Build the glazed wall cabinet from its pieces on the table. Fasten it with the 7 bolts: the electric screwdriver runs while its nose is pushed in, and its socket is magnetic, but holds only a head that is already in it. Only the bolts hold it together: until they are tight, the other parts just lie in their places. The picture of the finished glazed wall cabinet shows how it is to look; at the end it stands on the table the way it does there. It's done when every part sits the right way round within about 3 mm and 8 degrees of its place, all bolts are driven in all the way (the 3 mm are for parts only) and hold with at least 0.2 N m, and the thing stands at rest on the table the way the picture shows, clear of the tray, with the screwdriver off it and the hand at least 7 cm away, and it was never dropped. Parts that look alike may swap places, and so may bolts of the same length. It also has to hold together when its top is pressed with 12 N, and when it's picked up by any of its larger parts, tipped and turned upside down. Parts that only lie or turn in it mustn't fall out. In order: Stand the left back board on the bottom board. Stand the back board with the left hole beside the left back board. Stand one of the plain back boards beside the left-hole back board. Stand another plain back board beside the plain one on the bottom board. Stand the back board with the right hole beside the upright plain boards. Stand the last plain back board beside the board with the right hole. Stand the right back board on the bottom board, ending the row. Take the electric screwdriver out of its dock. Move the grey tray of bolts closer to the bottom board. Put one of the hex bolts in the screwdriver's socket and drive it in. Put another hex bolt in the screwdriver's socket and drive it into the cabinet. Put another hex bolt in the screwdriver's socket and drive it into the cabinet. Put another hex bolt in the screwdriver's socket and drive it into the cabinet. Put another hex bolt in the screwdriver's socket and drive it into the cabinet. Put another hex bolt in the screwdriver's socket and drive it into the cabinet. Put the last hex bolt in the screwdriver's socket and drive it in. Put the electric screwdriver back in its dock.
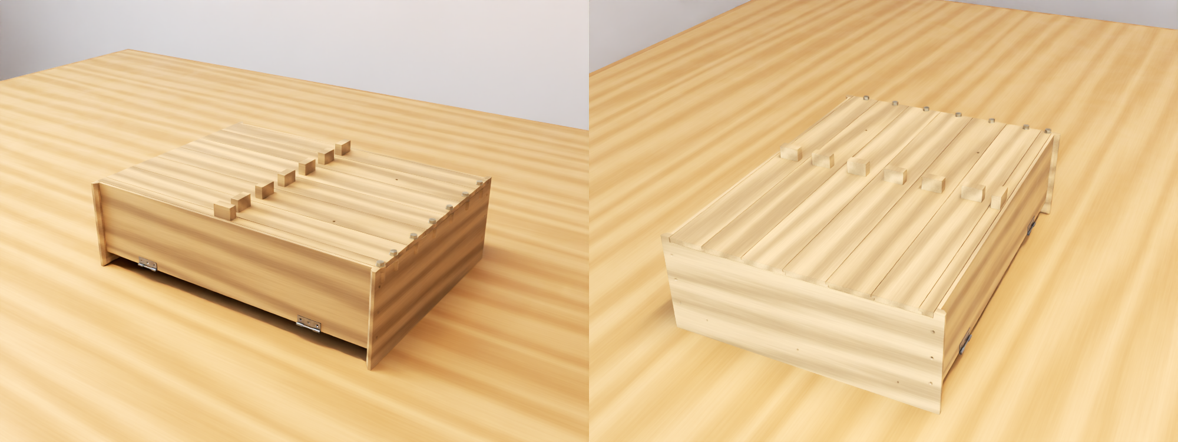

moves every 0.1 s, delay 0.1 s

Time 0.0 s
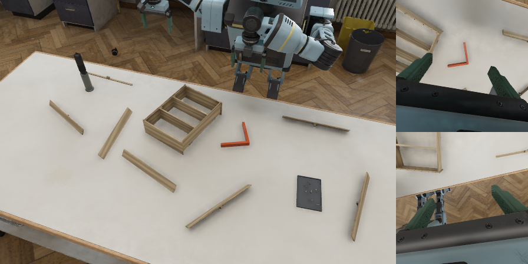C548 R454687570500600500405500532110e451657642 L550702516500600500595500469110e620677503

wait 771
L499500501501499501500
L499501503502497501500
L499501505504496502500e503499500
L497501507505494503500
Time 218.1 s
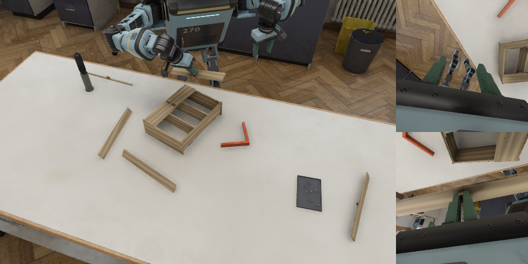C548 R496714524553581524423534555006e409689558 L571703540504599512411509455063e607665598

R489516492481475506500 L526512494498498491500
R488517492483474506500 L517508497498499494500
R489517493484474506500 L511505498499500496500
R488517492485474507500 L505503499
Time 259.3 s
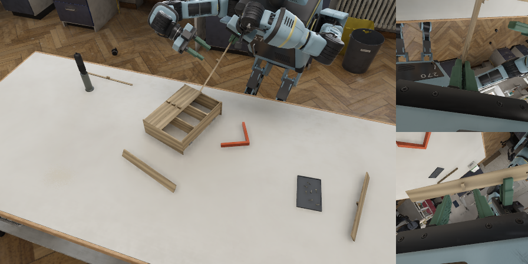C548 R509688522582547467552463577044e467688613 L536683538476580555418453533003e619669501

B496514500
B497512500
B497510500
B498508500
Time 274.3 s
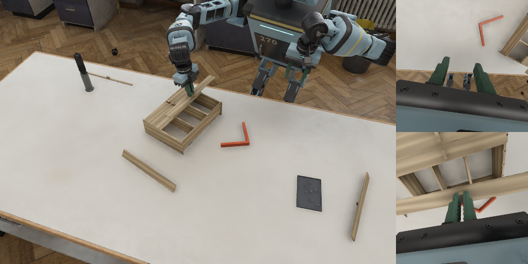C548 R489732508512599496562496579006e491683588 L591691480492600499410493542048e666667493

R490522499502499507500 L536512463486498496500e528507503
R497518500e501505498 L536513462486498496504
R500513500 L536512463486498496500e527509504
R500507499500500500500e500501499 L535512463486499496503
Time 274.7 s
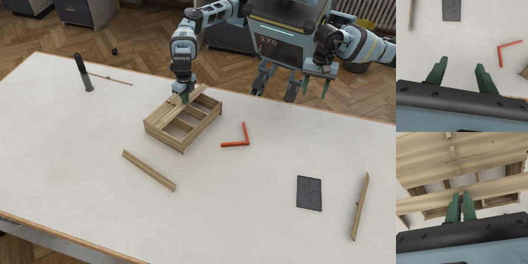C548 R484742508500600500560500580006e493686585 L607696464499598478409508540055e678670494

R500508501 L536515463487498495500e524515504
R500498499e501498500 L535509463486498496504
R500500499 L534511464486499496500
R499507501 L535516465487499495500
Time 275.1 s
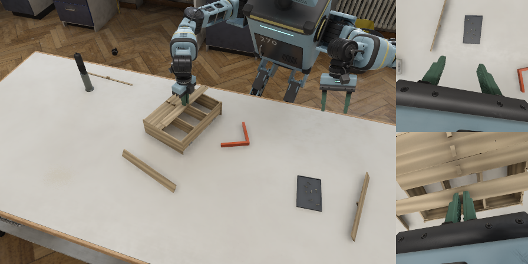C548 R484743508500600500560500580006e493685584 L623701448505591458409521535062e689674496

L530510470488499496500
L522506477491499498500
L514504485494499499500
L508504490496499499505
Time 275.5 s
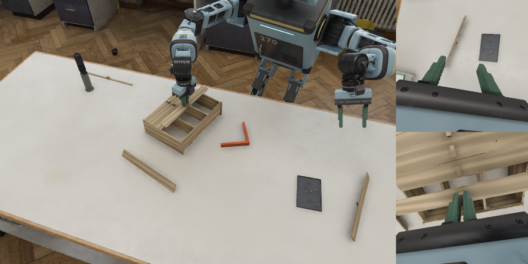C548 R484745508500600500560500580006e493687584 L636706435511582444410532529062e697680498

L504502495
hold
L500500500500500500497
hold
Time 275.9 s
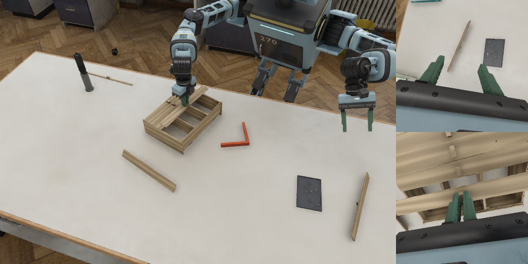C548 R484745508500600500560500580006e493687584 L638707432512580441410534527067e698681499

L500500500
hold
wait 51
R500503500
R500508500
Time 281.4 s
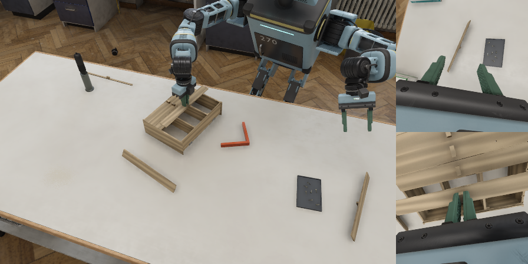C548 R484745508500600500560500580006e493687584 L638707432512580441410534527064e698681499

R500513500
R499514501
R499514502
R499513501
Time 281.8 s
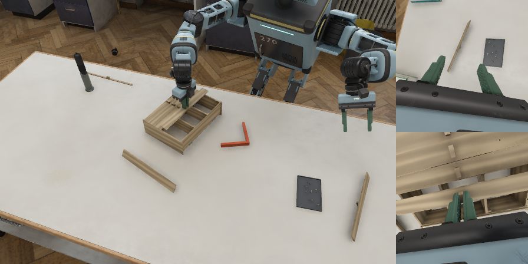C548 R484750508500600500560500580006e493689584 L638707432512580441410534527064e698681499

R499512501
R499509500
R499506500
R500504500
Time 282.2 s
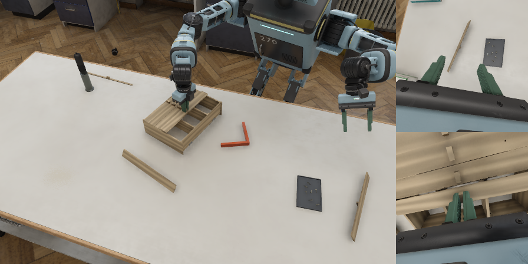C548 R483755508500600500560500580006e492692584 L638707432512580441410534527064e698681499

R500503500
R500502500
R500502501
hold
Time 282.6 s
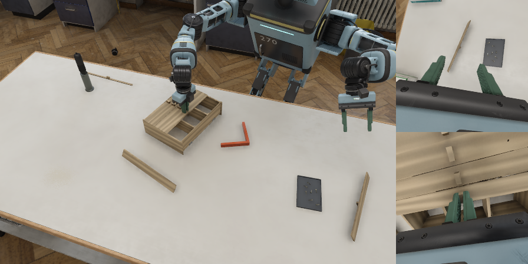C548 R483756508500600500560500580006e492693584 L638707432512580441410534527064e698681499

R499500501
R499500501
hold
hold
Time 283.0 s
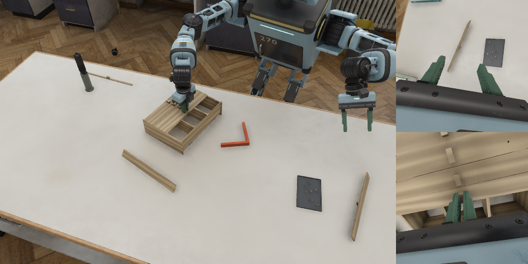C548 R483757509500600500560500580006e492693585 L638707432512580441410534527064e698681499

hold
R500501500
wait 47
R500501500500500500515
hold
hold
hold
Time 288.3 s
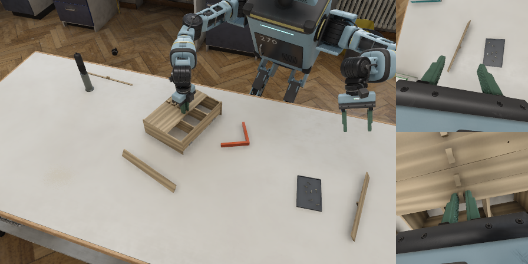C548 R483757509500600500560500580021e492693585 L638707432512580441410534527064e698681499

R500495499 L502504500501500499500
R500488499 L506513499503500498500
R502478500499496499503 L511524497505500496500
R503469503498488498500e494482508 L515534495508500494500
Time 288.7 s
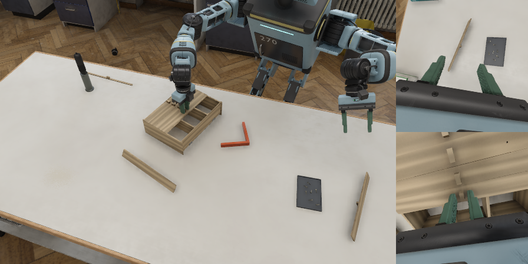C548 R483755509500600500560500580021e492692585 L639709432514581443410535528064e698682499

R503469507497481496508 L518539494509500493500e499508498
R504477510496475495500 L519541494510500492500
R505482510494471495505 L519540494510500493500
R505489511494470496500 L519542496510500493500
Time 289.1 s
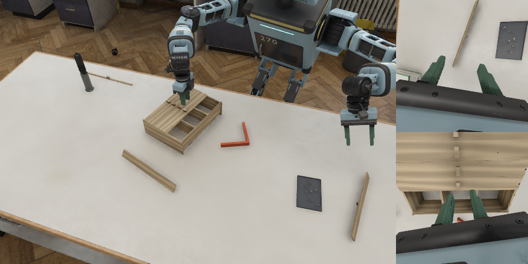C548 R484742511506600496537502593030e488685590 L647725429522586454414540533064e698685498

R505487511492470496504 L519541495510500493500
R506487511492470496500 L519543495510500493500
R506487511491470497503 L518540495510500494500e491508495
R507487511491470498500 L515532495508500496500
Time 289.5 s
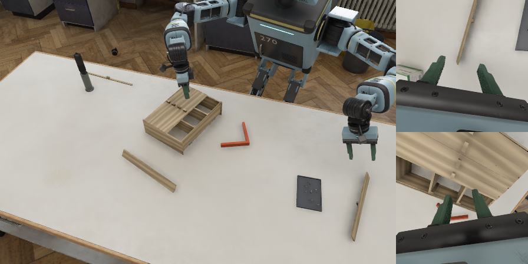C548 R487737516515598489492512599039e482686599 L656744427532589468419543539064e695691496

R506487511490471498500e491500518 L511522497506500497500
R506487511490471498500 L507516499504500498500
R506487511489471498500 L505511499503500498500
R506488512489471499500 L504508499
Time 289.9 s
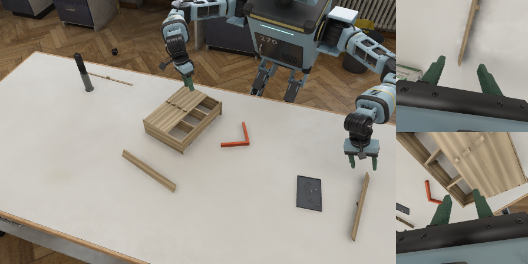C548 R490731521524596483451527583042e478686607 L661755426536590477421543544064e692693494

R506487512488471499504 L502504499
R507487512487472500500e494502517 L501502500
R506487511485472501500
R506487510485473501500
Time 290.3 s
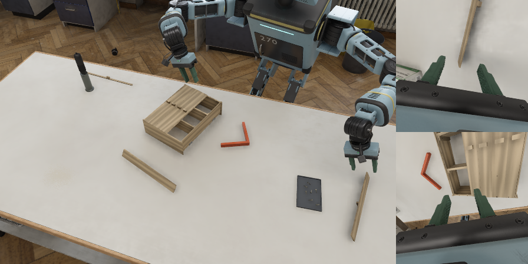C548 R492725526533592478422540548046e475688614 L662758425537590479421543544064e691693494

R505489511485473501500
R506486510484473502500
R506487511483474503500
R506487511482474503503
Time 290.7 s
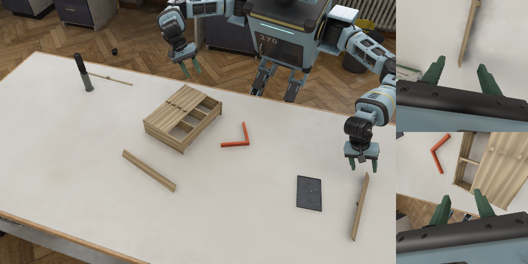C548 R495720531541587472410544502046e473691621 L662758425537590479421543544064e691693494

R506487511483475503500e496503515
R506486511482475503497
R506486511481475504500
R505485511480476504500 L500497499500500500500
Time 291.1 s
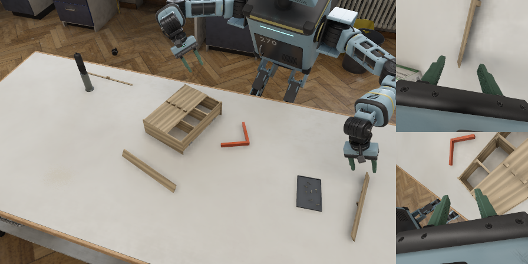C548 R498714536549580467416534457044e471693627 L662758425538590479422543544064e692695494

R504489510482478504500 L500501500
R505490508484481504500
R504492507487486503500
R503494505490490502500e499500508
